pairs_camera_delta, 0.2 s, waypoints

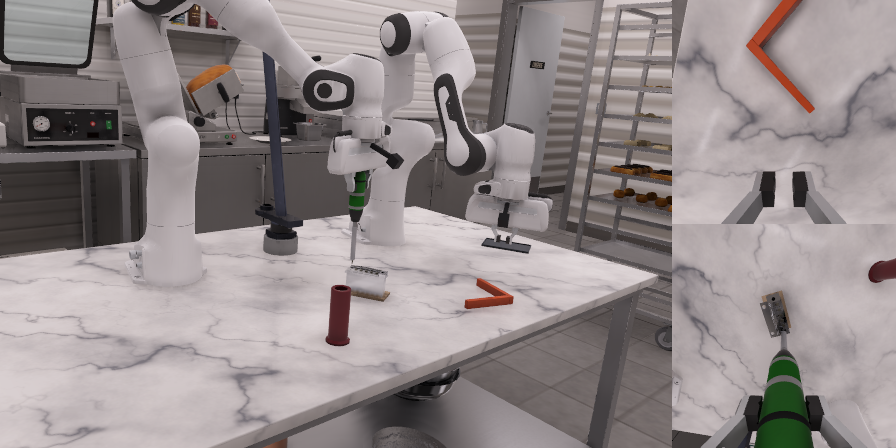R 51 -90 1315, -5 97 25, -59 17 -79, 35. L 427 36 1463, -7 97 24, -93 -15 34, 14. Camera 1257, 6 -97 -25

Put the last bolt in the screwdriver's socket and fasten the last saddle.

R: position x=-1 y=+6 z=+1 rotation rx=-0.1 ry=-0.5 rz=+0.3 grip=-35 | L: position x=+0 y=+0 z=+0 rotation rx=+0.0 ry=-0.2 rz=-0.1
